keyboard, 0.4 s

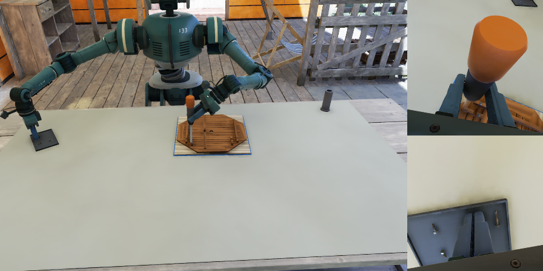R -773 778 1180, 0 100 0, -60 0 80, 2. L -60 637 1095, -78 60 -17, -22 0 98, 29. Base. Camera 793, -1 55 83, 100 1 0

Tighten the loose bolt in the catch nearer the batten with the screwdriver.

R> x2 L> d1 f2 x29
